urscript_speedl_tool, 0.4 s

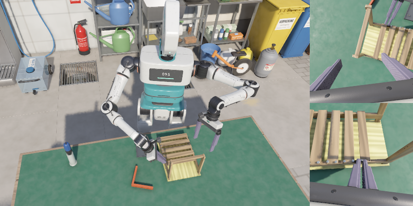R 113 1329 810, 57 82 2, 3 0 -100, 6. L 325 1115 803, -13 95 -28, -58 16 80, 116. Base. Camera 1395, 3 71 71, 100 -4 0

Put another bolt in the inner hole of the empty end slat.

speedl(in_tool([0.008, 0.000, -0.012, 0.00, 0.00, 0.00]), a=5) # right
rq_move(255) # right
speedl(in_tool([0.000, 0.000, 0.000, 0.00, 0.00, 0.00]), a=5) # left
rq_move(24) # left
set_base([0.000, 0.000, 0.000])
